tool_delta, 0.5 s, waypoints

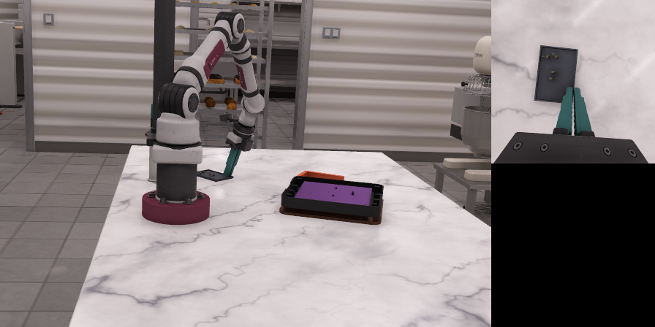R -30 481 1984, -27 94 23, 67 1 74, 3. Camera 498, 1 22 97, 100 -5 0

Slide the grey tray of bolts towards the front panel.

R462513485500499499497
